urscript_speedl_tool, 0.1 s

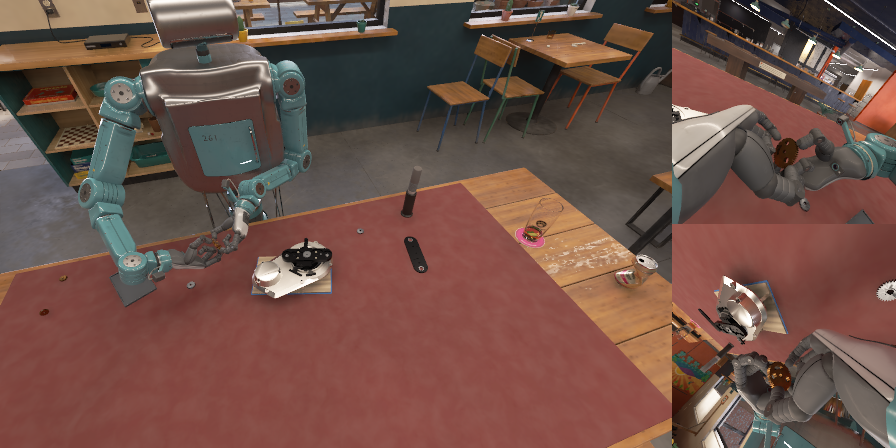R -352 709 622, 75 -35 57, 27 94 21, 22, tips 16 21 107, 17 72 108, 6 45 63. L -356 715 613, -73 38 -57, -61 0 79, 30, tips 16 -16 107, 16 -78 108, 6 -44 71. Base. Camera 850, 0 71 70, 100 -1 0

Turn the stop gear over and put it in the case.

speedl(in_tool([0.000, 0.000, 0.000, 0.00, 0.00, 0.00]), a=5) # right
rq_move(236) # right
set_thumb([0.000, 0.000, 0.000]) # right
set_index([0.000, 0.000, 0.000]) # right
set_middle([0.000, 0.000, 0.000]) # right
speedl(in_tool([0.005, 0.003, -0.002, -0.33, 0.03, 0.01]), a=5) # left
rq_move(177) # left
set_thumb([0.000, 0.000, 0.000]) # left
set_index([0.000, 0.000, 0.000]) # left
set_middle([0.000, -0.005, 0.014]) # left
set_base([0.000, 0.000, 0.00])
